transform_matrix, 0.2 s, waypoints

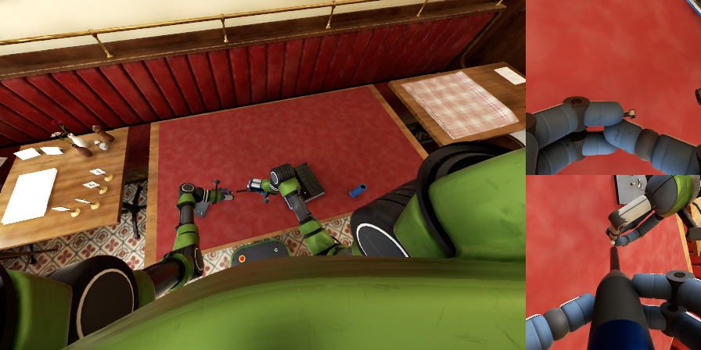R 417 -37 936, 32 70 -64, 34 54 77, 19, tips 0 -18 127, 12 20 130, -12 16 130. L 465 82 824, 27 -59 -76, -64 -70 31, 0, tips 0 3 127, 12 -2 130, -12 -3 130. Base. Camera 94 -14 1737, 43 -10 -90, -23 -97 0
right matrix: -0.884 0.345 0.317 0.417 0.462 0.540 0.703 -0.037 0.071 0.768 -0.636 0.936; gripper: 0.019; thumb: 0.000 -0.018 0.127; index: 0.012 0.020 0.130; middle: -0.012 0.016 0.130
left matrix: 0.719 -0.641 0.267 0.465 -0.406 -0.700 -0.587 0.082 0.564 0.314 -0.764 0.824; gripper: 0.000; thumb: 0.000 0.003 0.127; index: 0.012 -0.002 0.130; middle: -0.012 -0.003 0.130
base: 0.000 0.000 0.000

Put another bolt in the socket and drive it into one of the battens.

right matrix: -0.882 0.346 0.319 0.417 0.465 0.536 0.705 -0.037 0.073 0.770 -0.633 0.937; gripper: 0.003; thumb: 0.000 -0.002 0.118; index: 0.012 0.005 0.123; middle: -0.012 0.005 0.123
left matrix: 0.719 -0.642 0.268 0.465 -0.407 -0.700 -0.587 0.081 0.564 0.313 -0.764 0.824; thumb: 0.000 -0.002 0.125; index: 0.012 0.001 0.128; middle: -0.012 0.001 0.127
